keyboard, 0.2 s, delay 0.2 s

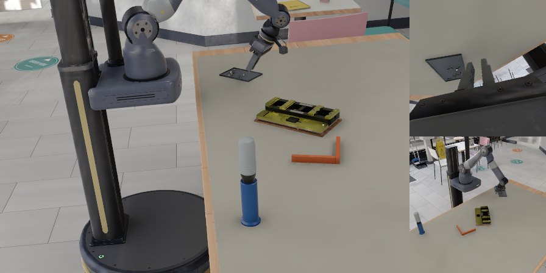R 118 684 1943, -48 86 16, -44 -8 -89, 17. Base. Camera 763, -4 44 90, 100 8 0

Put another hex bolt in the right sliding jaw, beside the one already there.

> a18 f9 w39 i4 q2 j5
